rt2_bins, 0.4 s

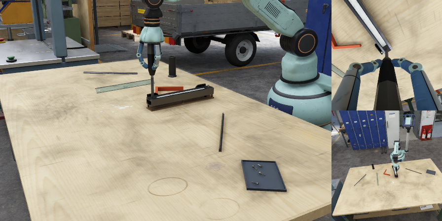R 599 -124 180, 3 0 -100, 86 50 3, 24, tips 0 -19 146, 18 10 146, -17 11 146. Base. Camera 1169 1115 489, -42 -84 -34, -89 46 -1

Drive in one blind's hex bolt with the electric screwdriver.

0 128 128 128 128 128 128 239 128 128 128 128 128 128 128 128 128 128 128 128
